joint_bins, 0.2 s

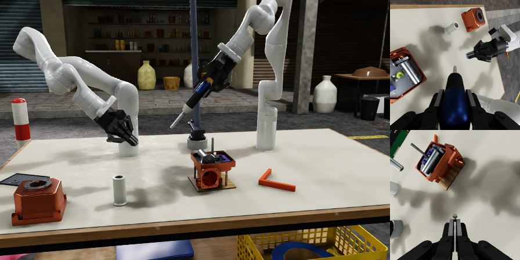R joints -75 61 -78 116 18 51 33, 391 -304 165, 0 70 -71, 64 -55 -53, 2. L joints 12 13 -20 99 -38 52 9, 393 -47 343, 0 -64 -77, -34 -72 60, 32. Camera 1592 -265 513, -96 15 -25, 16 99 0

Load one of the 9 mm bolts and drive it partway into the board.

133 140 116 130 137 124 151 3 128 128 128 128 128 128 128 66
